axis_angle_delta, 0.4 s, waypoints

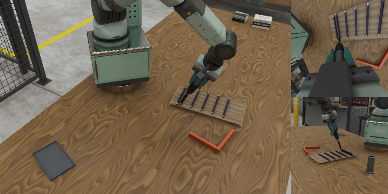R 296 258 169, -35 -18 -92, 56 75 -36, 30. Camera 1068 -148 809, -74 19 -65, 24 97 1

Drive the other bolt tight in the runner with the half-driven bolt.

position: -9.5 3.8 1.5; rotation: 0.51 -0.86 0.00 15.9; gripper: 0.0
